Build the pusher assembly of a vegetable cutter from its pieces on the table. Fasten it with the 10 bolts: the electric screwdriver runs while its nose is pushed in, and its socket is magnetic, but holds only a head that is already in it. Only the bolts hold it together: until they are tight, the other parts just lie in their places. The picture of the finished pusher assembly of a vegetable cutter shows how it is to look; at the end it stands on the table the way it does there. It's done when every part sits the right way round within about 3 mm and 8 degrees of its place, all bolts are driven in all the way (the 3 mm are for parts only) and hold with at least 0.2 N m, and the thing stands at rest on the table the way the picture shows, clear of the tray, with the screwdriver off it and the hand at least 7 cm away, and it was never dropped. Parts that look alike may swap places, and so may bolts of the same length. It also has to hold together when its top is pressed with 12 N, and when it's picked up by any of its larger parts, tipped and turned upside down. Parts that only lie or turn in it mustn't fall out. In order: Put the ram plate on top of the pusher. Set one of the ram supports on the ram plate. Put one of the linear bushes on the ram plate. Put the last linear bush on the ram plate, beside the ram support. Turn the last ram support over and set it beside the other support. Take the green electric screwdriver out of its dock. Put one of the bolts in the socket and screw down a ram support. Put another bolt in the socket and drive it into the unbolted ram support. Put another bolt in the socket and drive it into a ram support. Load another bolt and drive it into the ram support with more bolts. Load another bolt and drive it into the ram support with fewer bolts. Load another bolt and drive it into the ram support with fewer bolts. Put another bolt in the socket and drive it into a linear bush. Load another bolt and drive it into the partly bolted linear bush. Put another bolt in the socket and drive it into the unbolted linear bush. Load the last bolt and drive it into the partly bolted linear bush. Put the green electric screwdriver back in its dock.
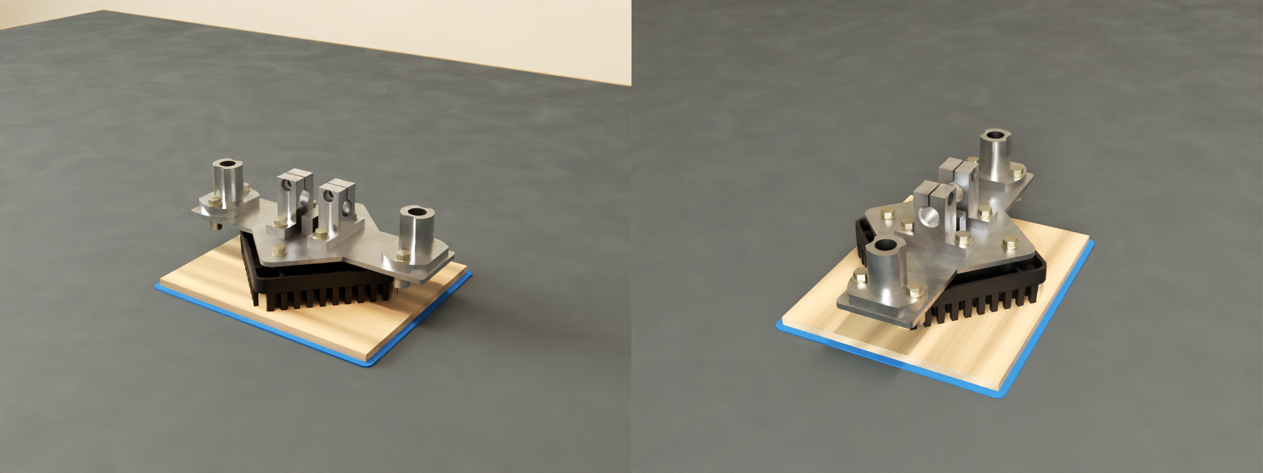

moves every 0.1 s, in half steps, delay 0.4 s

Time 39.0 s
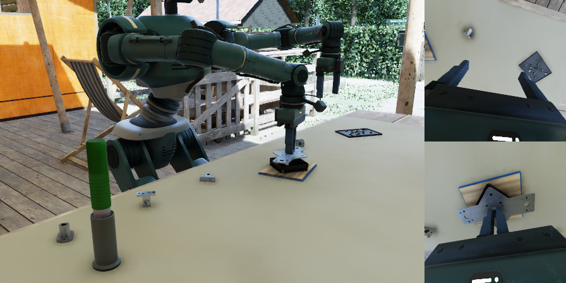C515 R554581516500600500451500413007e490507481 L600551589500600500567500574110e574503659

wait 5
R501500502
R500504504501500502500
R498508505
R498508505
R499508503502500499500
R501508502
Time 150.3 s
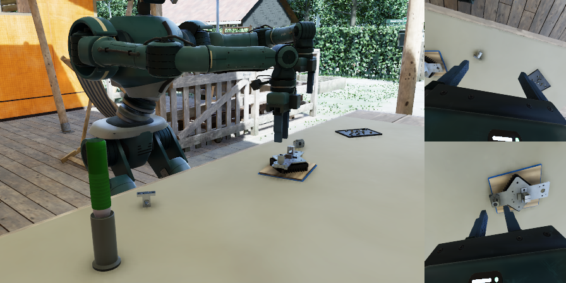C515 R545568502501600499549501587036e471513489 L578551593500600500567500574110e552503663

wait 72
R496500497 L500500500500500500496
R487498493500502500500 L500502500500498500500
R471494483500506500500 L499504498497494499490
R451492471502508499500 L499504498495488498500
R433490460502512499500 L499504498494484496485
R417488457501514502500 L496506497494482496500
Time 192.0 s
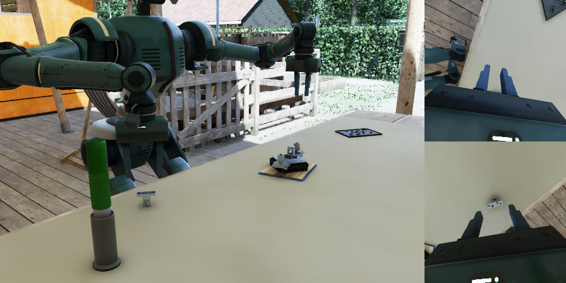C515 R460576456500600500402500480057e386515462 L578551593500600500587500451024e553521659

R501522502
R500516500
R499512498
R499508498
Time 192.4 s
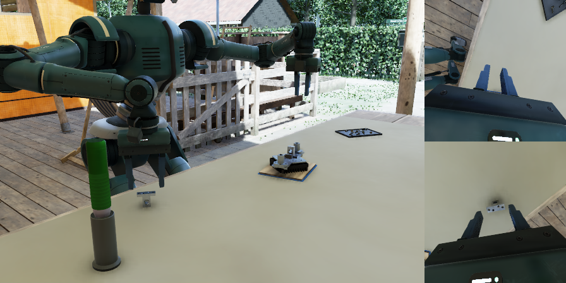C515 R461583456499600500402499481057e387517462 L578551593500600500587500451024e553520659

hold
hold
R501500502500500500460
R500500500500500500460
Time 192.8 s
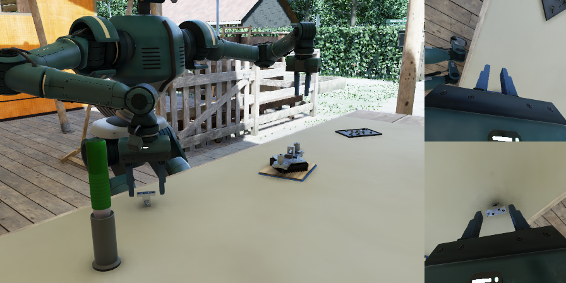C515 R461587457499600500402499481057e388518462 L578552593500600500587500451024e553520659

R500500500500500500460
R500500500500500500460
R500500500500500500490
R500500500500500500490
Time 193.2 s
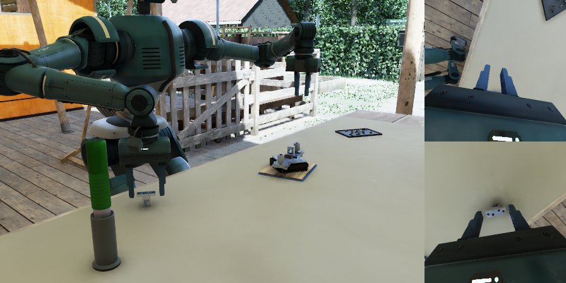C515 R461588457500600500402500481052e388518462 L578551593500600500587500451024e553520659

R500500500500500500490
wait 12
R500498500 L499500498500500500504
R500492500 L496498493496500505500
R500482500 L488496481489498510500
R501466502501500497500 L475494465479494520500
R505452506504500495500 L464492451472492528500
R518440518511498490500 L458488436465490536500
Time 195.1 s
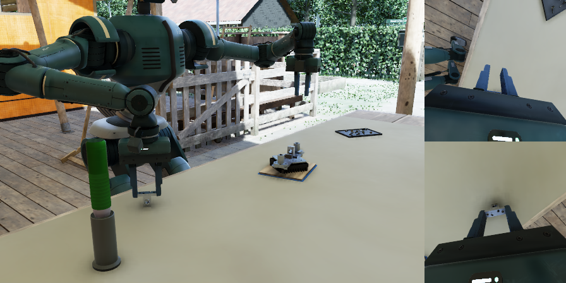C515 R461588457499600500402499481041e388518462 L578551593500600500587500451025e553520659

R534438532517498485500 L456486424460490541500
R555442546527496477500 L454482418458490544505
R569450559534496469500 L452482419457490547500
R579456570540496464500 L455480422458490549500
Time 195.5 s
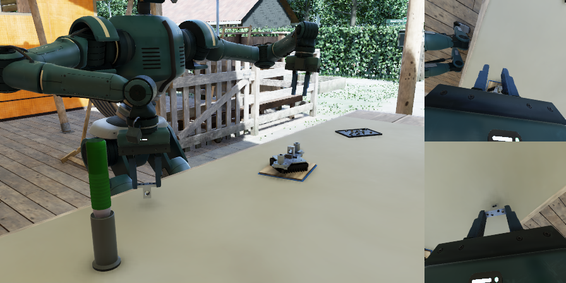C515 R461581457501600501402502481041e386516463 L573550586487598486588505453028e553521659

R583462574543496460500e514508497 L456478424460490550497
R585462573542496458500 L459476424460492550500
R585460573542496458500 L460476426459492548500
R582456572542496458500 L459476429462494549500
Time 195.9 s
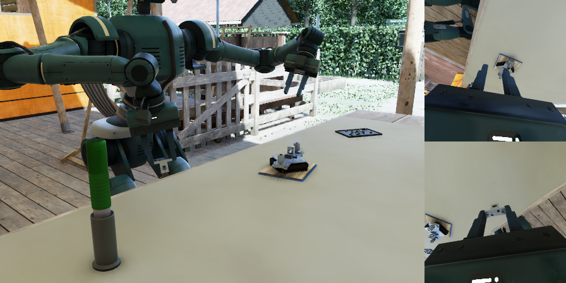C515 R472569466517597519404520481041e388515462 L563547569460581457588520456033e553526656

R580450573541498457500 L460476431464496548500
R579448574541498457500 L464478438466496544500
R576448573541498457500 L470482450472498537500
R574446570540500459500 L481488467481498523500
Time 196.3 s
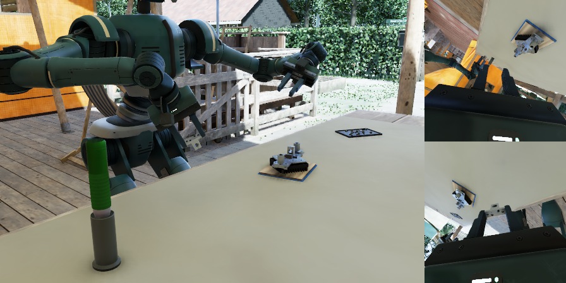C515 R489560482541578547415552489041e392518461 L554542553440546434580537453030e552536652

R572446566540500459500 L487494480488500515500
R564448559536500461500e550562515
R554456549530500467500
R540468534522500477500
